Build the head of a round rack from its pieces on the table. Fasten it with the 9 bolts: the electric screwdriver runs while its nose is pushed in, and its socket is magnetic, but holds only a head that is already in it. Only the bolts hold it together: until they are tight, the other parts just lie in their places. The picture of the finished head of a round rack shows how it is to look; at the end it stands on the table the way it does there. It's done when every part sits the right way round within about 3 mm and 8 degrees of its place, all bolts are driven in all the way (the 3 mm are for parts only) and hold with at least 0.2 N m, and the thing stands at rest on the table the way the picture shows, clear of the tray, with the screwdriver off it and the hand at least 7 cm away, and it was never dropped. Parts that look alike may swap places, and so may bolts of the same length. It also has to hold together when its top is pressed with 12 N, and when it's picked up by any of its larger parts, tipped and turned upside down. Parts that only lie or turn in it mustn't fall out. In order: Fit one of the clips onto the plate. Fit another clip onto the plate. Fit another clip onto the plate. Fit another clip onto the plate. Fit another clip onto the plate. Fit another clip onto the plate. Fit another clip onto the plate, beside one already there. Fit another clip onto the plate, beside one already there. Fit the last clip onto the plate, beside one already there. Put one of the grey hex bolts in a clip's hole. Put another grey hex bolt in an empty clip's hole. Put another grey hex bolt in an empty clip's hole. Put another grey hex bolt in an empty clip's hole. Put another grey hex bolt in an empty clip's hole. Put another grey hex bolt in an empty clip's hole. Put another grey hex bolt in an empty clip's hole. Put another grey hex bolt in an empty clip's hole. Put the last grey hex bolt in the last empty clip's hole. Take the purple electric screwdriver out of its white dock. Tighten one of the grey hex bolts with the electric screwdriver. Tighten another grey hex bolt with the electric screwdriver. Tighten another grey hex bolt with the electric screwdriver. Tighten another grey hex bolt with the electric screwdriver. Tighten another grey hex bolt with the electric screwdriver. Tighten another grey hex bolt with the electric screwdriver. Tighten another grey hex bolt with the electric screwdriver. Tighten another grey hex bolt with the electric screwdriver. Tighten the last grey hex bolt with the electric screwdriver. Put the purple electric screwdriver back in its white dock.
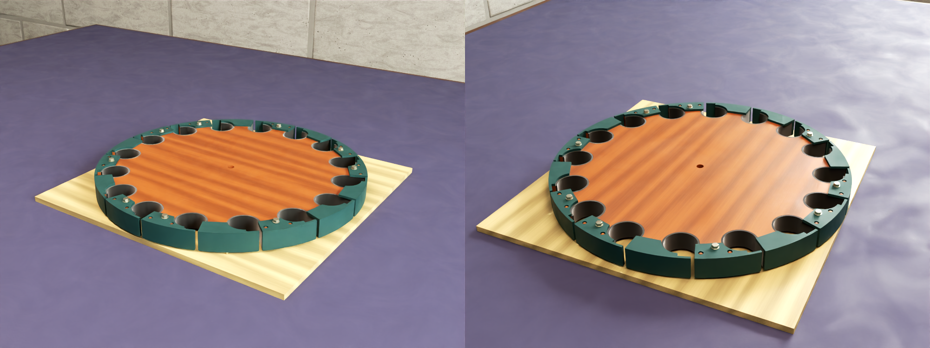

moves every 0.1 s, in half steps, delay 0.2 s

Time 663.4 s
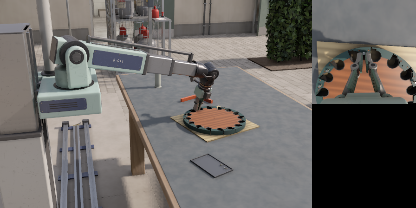C521 R552671671479594528582501557006e542611646

R500464491500504500500
R503446464496512502500
R506442433490524503500
R508452402485536506500
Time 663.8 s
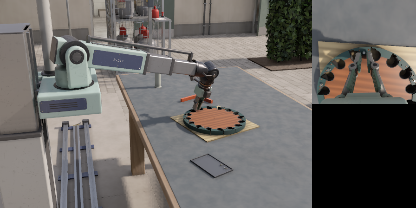C521 R551667670480594528583501556013e541607644

R506462383483546507500
R507472371481550506500
R506480365481552506500
R507486364482552505500
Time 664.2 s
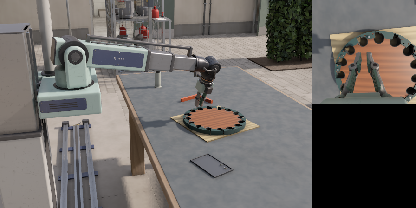C521 R552659655482595525593508537013e540600631

R507490364482552505500
R508496365484550504500
R507500366484550504500
R506502365483550502500
